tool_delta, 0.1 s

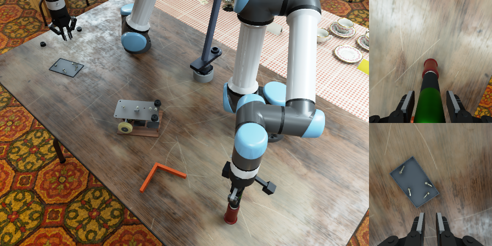R -549 908 1253, 1 100 0, 84 0 54, 16. L 159 898 449, 1 100 0, -46 1 -89, 46. Camera 1859, 0 78 63, 100 0 0

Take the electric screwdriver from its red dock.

R500500500500500500501 L500500500500499500460
